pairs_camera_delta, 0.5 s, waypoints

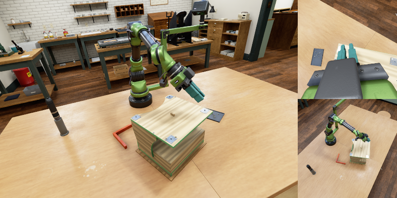R 193 -8 593, 70 71 7, -42 49 -77, 12. Camera 1350, -9 -86 -50

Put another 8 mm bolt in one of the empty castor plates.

position x=+130 y=-11 z=+158 rotation rx=+10.3 ry=+1.7 rz=+19.0
